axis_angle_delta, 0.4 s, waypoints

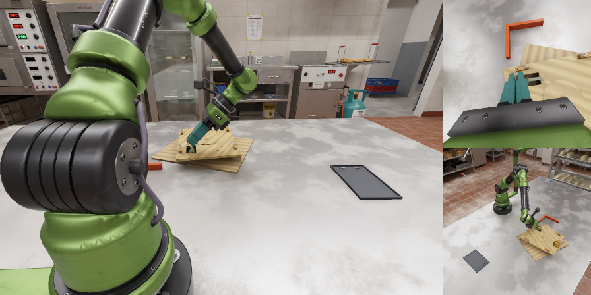R 388 -51 78, -7 69 -72, 100 9 -2, 6. Camera -174 -122 314, 90 -2 -43, -3 -100 -1

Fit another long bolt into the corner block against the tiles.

position: -0.1 0.4 -0.2; rotation: 0.76 0.43 0.49 1.2; gripper: 0.6
